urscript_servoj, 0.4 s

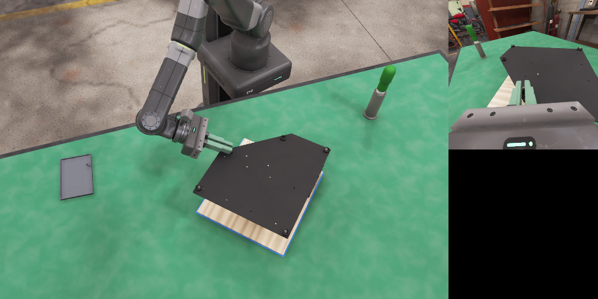R joints 60 52 70 62 95 54, 445 -344 147, 61 71 -36, 76 -65 0, 6. Torso joints 380. Camera 996 -699 1057, -49 31 -81, 53 85 0
servoj([1.0556, 0.8998, 1.2146, 1.0834, 1.6526, 0.9394])
rq_move(241)
set_torso([0.380])

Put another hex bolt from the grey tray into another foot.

servoj([1.0566, 0.8996, 1.2138, 1.0831, 1.6544, 0.9409])
rq_move(231)
